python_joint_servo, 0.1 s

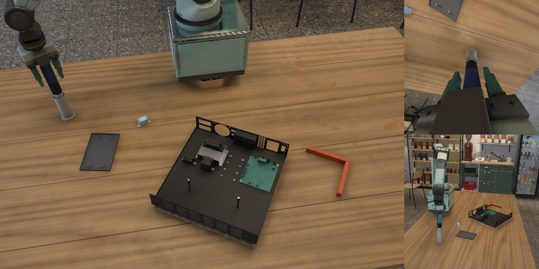R joints 67 43 -9 97 10 41 -108, 139 -522 178, -1 1 -100, 44 -90 -1, 54. Camera 1050 -164 892, -64 8 -76, 15 99 -2
arm.servo_j([1.178, 0.750, -0.166, 1.695, 0.166, 0.714, -1.879])
arm.gripper.move(0.054)

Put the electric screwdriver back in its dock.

arm.servo_j([1.174, 0.751, -0.167, 1.695, 0.165, 0.714, -1.876])
arm.gripper.move(0.058)
